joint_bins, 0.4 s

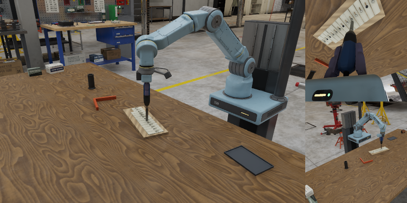R joints 1 45 -11 70 -13 77 5, 680 -69 174, 0 0 -100, 63 78 0, 28. Torso joints 456. Base. Camera 1269 695 551, -58 -71 -40, -78 63 0

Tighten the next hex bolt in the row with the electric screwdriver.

132 125 136 135 124 122 102 0 128 128 128 128
